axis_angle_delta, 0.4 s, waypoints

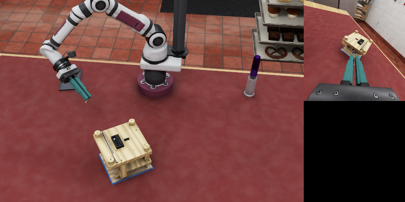R 308 -232 200, 52 70 -49, 85 -47 24, 6. Camera 1340 169 1224, -71 -10 -70, -13 99 -1

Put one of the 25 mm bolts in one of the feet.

position: 10.4 5.1 0.8; rotation: 0.77 -0.07 -0.63 27.0; gripper: 0.4
